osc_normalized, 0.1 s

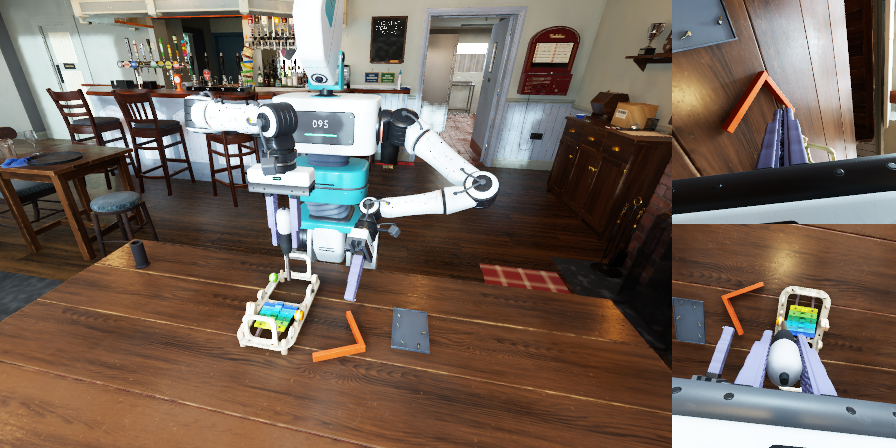R 511 11 292, 0 0 -100, -1 -100 0, 34. L 444 150 106, 78 -9 -61, 60 -12 79, 2. Base. Camera 1101 245 644, -88 -18 -45, -20 98 1

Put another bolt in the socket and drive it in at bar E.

[0.000, 0.000, 0.000, 0.000, 0.000, 0.000, 0.62, 0.013, -0.054, 0.017, 0.189, -0.094, -0.130, 1.00, 0.000, 0.000, 0.000]
